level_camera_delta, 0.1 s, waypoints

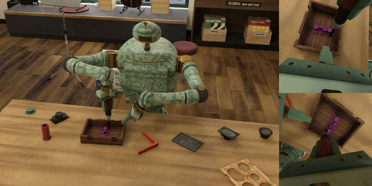R -169 937 1448, 0 100 0, -79 -1 -62, 31. L -78 1007 1417, -64 77 5, 9 0 100, 0. Base. Camera 1089, 0 50 87, 100 -1 0

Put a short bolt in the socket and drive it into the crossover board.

R499499504500499499490 L500500500501501502500 B500500500
